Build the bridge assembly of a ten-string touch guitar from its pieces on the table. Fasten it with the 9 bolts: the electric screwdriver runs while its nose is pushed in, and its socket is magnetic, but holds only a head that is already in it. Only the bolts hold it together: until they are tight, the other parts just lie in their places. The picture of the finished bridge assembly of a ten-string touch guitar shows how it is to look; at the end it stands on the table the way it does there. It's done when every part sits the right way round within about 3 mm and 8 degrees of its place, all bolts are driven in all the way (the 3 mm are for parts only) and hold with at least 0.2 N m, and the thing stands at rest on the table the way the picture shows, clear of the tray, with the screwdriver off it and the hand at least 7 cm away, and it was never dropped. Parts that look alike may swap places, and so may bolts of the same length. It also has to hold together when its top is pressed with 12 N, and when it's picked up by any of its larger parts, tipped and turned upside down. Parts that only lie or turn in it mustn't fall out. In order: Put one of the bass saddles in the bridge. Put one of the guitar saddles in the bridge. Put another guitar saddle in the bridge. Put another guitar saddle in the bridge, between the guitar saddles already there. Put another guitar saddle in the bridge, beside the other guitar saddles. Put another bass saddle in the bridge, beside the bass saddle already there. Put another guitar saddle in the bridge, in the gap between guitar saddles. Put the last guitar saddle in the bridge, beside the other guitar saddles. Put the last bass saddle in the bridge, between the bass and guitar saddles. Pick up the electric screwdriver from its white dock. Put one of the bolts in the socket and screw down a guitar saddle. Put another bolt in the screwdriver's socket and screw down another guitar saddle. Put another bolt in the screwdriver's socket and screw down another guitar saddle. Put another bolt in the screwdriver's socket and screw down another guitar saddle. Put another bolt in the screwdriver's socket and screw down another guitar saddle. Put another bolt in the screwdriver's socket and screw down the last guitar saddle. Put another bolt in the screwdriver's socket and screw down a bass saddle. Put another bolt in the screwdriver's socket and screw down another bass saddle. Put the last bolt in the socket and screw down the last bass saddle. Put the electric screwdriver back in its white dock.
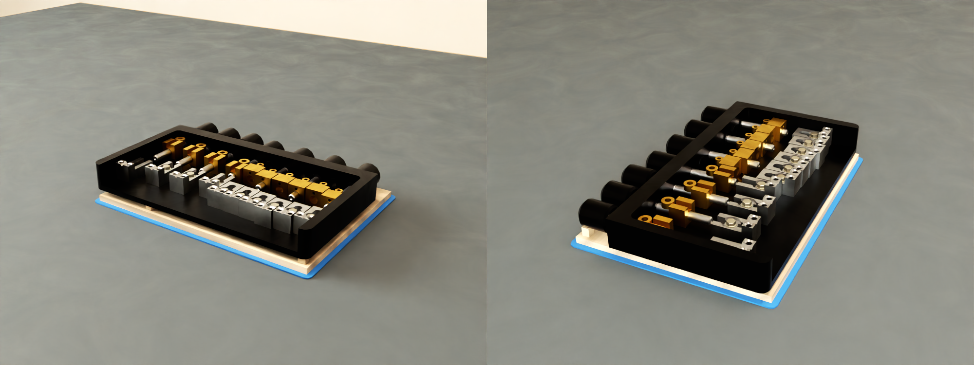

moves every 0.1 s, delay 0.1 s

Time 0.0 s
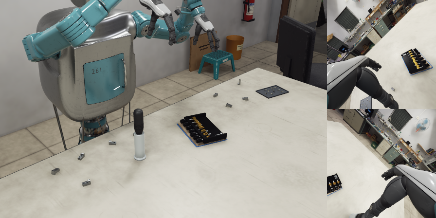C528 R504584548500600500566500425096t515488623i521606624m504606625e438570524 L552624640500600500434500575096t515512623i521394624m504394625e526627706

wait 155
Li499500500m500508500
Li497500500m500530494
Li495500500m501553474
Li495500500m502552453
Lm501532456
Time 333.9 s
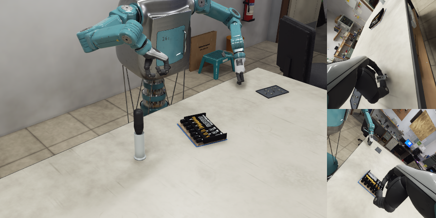C528 R500633574500600500593500537007t518531607i518563608m506544574e431606609 L613699702516599499510499599002t518466606i520442608m507455563e609630796

L503502499503499533500
L502503499503500533500
L501503499502500533500i500507496
L500504499502500533500
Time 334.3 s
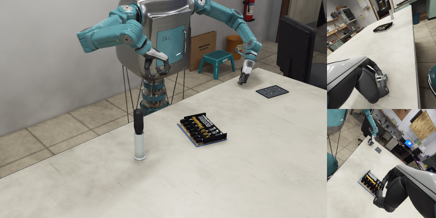C528 R500633574500600500593500537007t518531607i518563608m506544574e431606609 L613700702470595504510499599002t518466606i520443608m507455563e612632789

L500505499503500532500
L500505499502500524500
L500505500501500512500t500496498i501506497
L500504500501500504500t500498499i500503499
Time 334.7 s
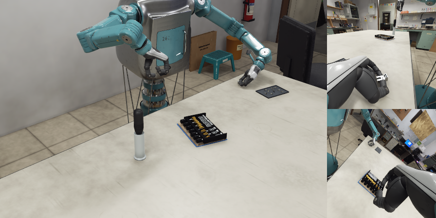C528 R500633574500600500593500537007t518531607i518563608m506544574e431606609 L611701702432573507511501599002t518466606i518443608m507455563e611642777

Lt500501500i500499500
hold
Lt500502500i500498500
Lt500503500i500497500
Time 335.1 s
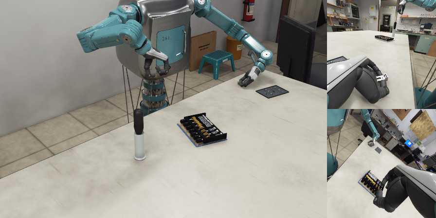C528 R500633574501600500593500537007t518531607i518563608m506544574e431606609 L611702702429570507511501599004t518467606i518442607m507455563e611643775

Lt500505501i499494500m500500501
Lt499508501i498490500m500501505
Lt498509502i498490501m500502507
Lt498508501i498491501m500502508
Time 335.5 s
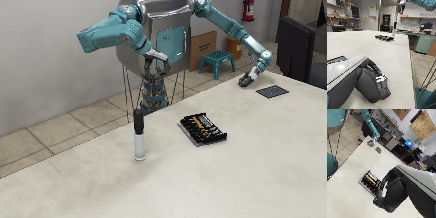C528 R500633574500600500593500537007t518531607i518563608m506544574e431606609 L611702702429570507511501599010t518471606i518437607m507455564e611643775

Lt498505500i499494501m499500506
L500500501t499501499i500498500m499499505
L500497501500501499500t499496499i500504499m500499502
L498491498497506497500t500492498i501508498m500500498
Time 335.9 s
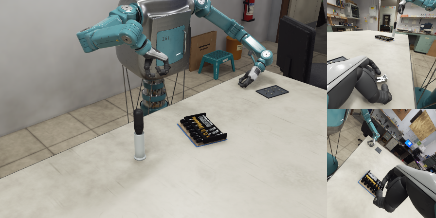C528 R500633574500600500593500537007t518531607i518563608m506544574e431606609 L611702702429570507511500599020t517478606i517429607m506457573e611643776

L496485496494512495500t500491498i501509498
L492487492491519493500t501494499i501505499m500500497
L490494488489525491500t500502501i499497502m500500503
L489498487488528490500t500505502i499495502m500500502
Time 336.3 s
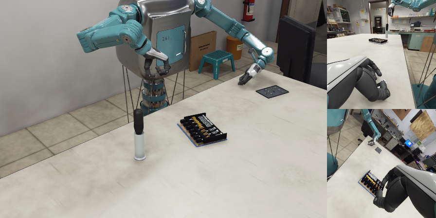C528 R500633574500600500593500537007t518531607i518563608m506544574e431606609 L610697701436576512527507596007t517469604i518437605m506457571e612642773

L488499488488528490500t500504502i500498502m500500504
L488499488488528489500t500501501i500501500m500500501
L488499488487528489500t500497499i500504499m500500499
L487499489487528490500t501494498i501506498m500500497
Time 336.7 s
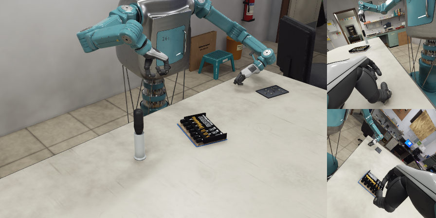C528 R500633574500600500593500537007t518531607i518563608m506544574e431606609 L606697695456587520565516575013t517473607i518434608m506457574e612644763

L486499489488528490500t500499500i500500501m500500501
L487499489488528489500i500498501
L488499488488528489500t500502501i500499501
L488499489487528490500e501496484
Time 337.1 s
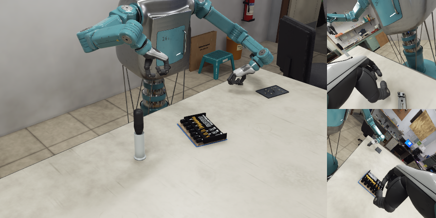C528 R500633574500600500593500537007t518531607i518563608m506544574e431606609 L601697690478596516591514538009t517470606i518436608m506457574e612644755

L488499490488527490500t500498499i500504499m500500499
L490500492490523491500t500495498i500506498m500500497
L493500494492517494500t501493498i501507497
L496500497495510497500t500499501i500499501m500500501
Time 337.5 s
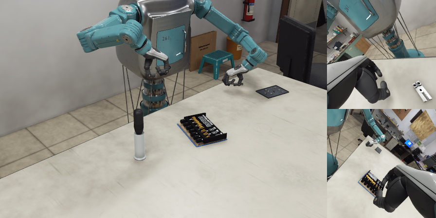C528 R500633574500600500593500537007t518531607i518563608m506544574e431606609 L597696685497600504600503499006t518469605i518439607m506457573e612643749

Lt500502502
hold
hold
hold
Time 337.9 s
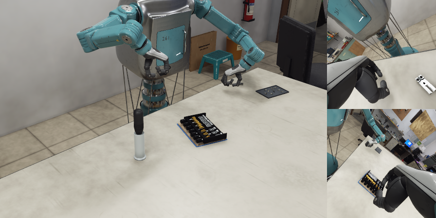C528 R500633574500600500593500537007t518531607i518563608m506544574e431606609 L596696684500600500599500490006t518469607i518438608m506457574e612643748

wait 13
L503500504502500498500
L509501511504500494500
L516502519507500491500
L522502526510500488500
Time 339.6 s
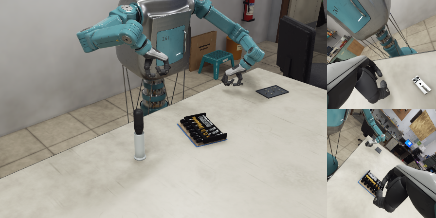C528 R500633574500600500593500537007t518531607i518563608m506544574e431606609 L598697686504600502599497490006t518469607i518438608m506457574e613642749

L525503529511500487500
L524503528511500486500
L517504521509500489500
L508505511
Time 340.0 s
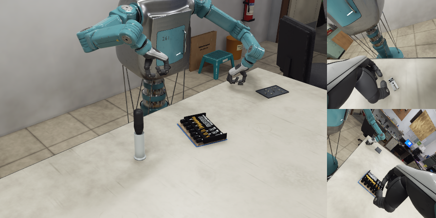C528 R500633574501600500593500537007t518531607i518563608m506544574e431606609 L608698699522596517597480488006t518469607i518438608m506457574e615639754

L502506503
L500507500
L500506500
L500504500
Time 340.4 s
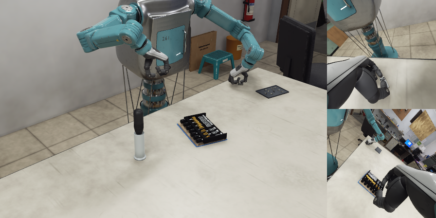C528 R500633574500600500593500537007t518531607i518563608m506544574e431606609 L610700701526594521596476488006t518469607i518438608m506457574e615639754

hold
Lt500498500i500501500
Lt500498499i500502499
Lt500496499i500504498m500500497
Lt500495498i501505497
Li501505498m500500497
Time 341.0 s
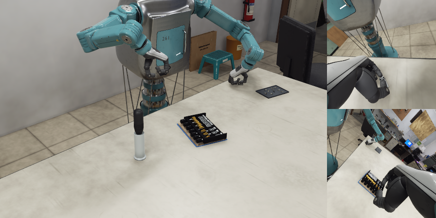C528 R500633574500600500593500537007t518531607i518563608m506544574e431606609 L610701702526594521596476488004t518467605i518440607m506457573e615639754

Lt500497499m500500497
Lt500498500m500500497
Lt500497500i500503500m500500497
Lm500500497
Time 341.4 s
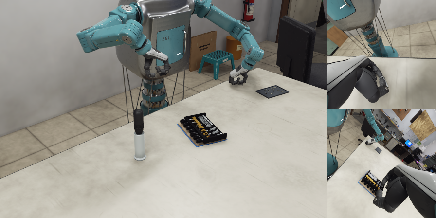C528 R500633574500600500593500537007t518531607i518563608m506544574e431606609 L610701701526594521596476488000t518464604i519443606m506457569e615639754

Lt500497499m500500497
Lt500496499i501504499m500500497
Lm500500497
Lm500499498
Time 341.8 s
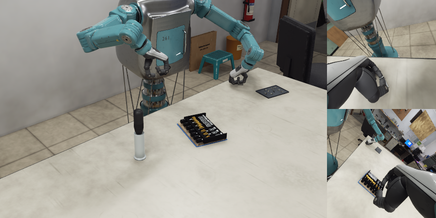C528 R500633574501600500593500537007t518531607i518563608m506544574e431606609 L610701701526594521596476488000t518463605i519443606m506457565e615639754

hold
Li500504498m500499499
L500499500m500499499
L500494500
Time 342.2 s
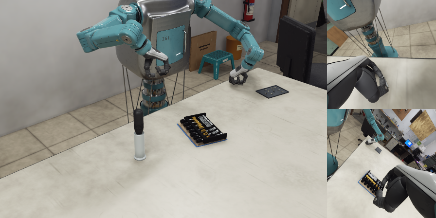C528 R500633574501600500593500537007t518531607i518563608m506544574e431606609 L610701701526594521596476488000t518463605i519443607m506456563e615639754

L500483500t500496499
L500466500i501505498
L500457501e512477502
L500463501
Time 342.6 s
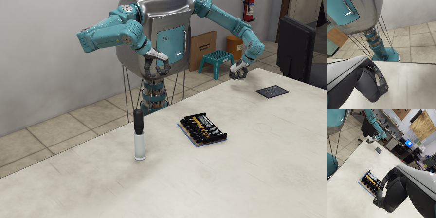C528 R500633574500600500593500537007t518531607i518563608m506544574e431606609 L610691701526594520596476488000t518462605i519444607m506455563e616637755

L500475501501499500500t500496498i501506497e507484500
L500488500
hold
hold
